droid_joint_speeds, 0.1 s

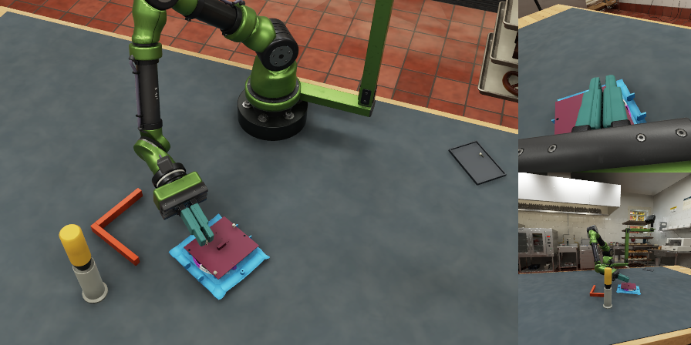R joints 50 46 27 121 69 65 -1, 434 17 80, 58 77 -26, 80 -60 0, 6. Camera 990 333 993, -61 -23 -76, -35 94 0

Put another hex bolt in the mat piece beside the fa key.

[0.17, 0.07, -0.05, 0.04, 0.23, 0.07, -0.24, 0.94]
